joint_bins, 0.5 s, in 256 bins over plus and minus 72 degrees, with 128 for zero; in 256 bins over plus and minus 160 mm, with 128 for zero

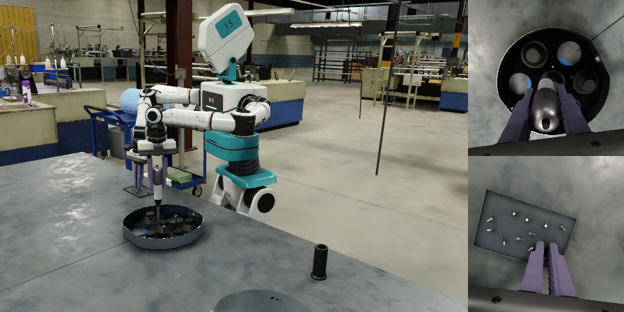R joints 88 39 -114 103 -102 62 -137, 450 -170 776, 8 4 -100, 42 -91 0, 8. L joints 89 49 -86 91 -90 93 -60, 505 278 932, 1 0 -100, -98 20 -1, 36. Torso joints 353. Base. Camera 932 1531 1409, -49 -83 -27, -86 50 3

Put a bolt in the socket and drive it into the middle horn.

128 128 128 128 128 128 128 19 128 129 128 128 128 128 128 1 128 128 128 128
